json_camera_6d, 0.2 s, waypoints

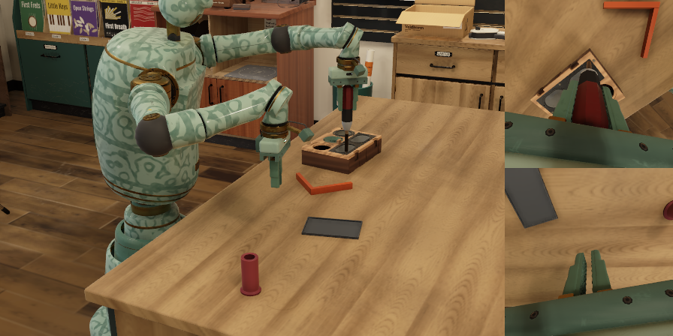R 58 32 1716, 4 93 38, -30 37 -88, 9. L 288 -188 2140, 3 92 38, -100 5 -4, 31. Base. Camera 855, -3 -93 -38
{"right": {"position": [0.058, 0.032, 1.716], "rotation": [0.955, 0.078, -0.287, -0.295, 0.371, -0.880], "gripper": 0.009}, "left": {"position": [0.288, -0.188, 2.140], "rotation": [0.053, 0.380, -0.923, -0.998, 0.050, -0.037], "gripper": 0.031}, "base": [0.000, 0.000, 0.000]}

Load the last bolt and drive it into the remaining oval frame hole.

{"right": {"position": [0.058, 0.032, 1.716], "rotation": [0.955, 0.080, -0.287, -0.295, 0.372, -0.880], "gripper": 0.010}, "left": {"position": [0.289, -0.187, 2.140], "rotation": [0.053, 0.381, -0.923, -0.998, 0.050, -0.037], "gripper": 0.018}, "base": [0.000, 0.000, 0.000]}
